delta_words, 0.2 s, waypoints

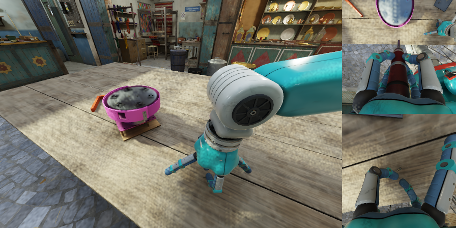R 89 286 139, 0 100 1, 2 1 -100, 7, tips 0 -10 111, 96 0 108, 0 10 111, -97 0 108. L -179 -97 233, -1 100 -1, 95 1 32, 23, tips 0 18 122, 20 0 123, 0 -18 122, -16 0 123. Base. Head 7 37. Camera 315, 0 60 80, 100 0 0

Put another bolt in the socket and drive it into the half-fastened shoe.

R down 5 away 1 tipaway 0 open 1t500500500i500500500m500500500r500500500 L up 1 close 15t502476485i464502473m510532477r528503481 B500500500 E499500
